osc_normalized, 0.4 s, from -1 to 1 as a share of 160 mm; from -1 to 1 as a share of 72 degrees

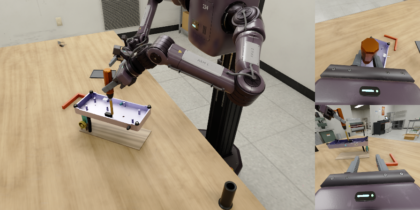R 477 -242 159, 70 71 -11, 71 -70 -1, 50. L 606 118 270, 66 -40 -64, -52 -86 0, 29. Base. Camera 757 924 782, -33 -73 -60, -91 41 0

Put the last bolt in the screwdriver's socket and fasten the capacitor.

[0.000, 0.000, 0.000, 0.000, 0.000, 0.000, 0.10, 0.003, 0.001, -0.016, 0.000, 0.000, 0.000, 0.64, 0.000, 0.000, 0.000]
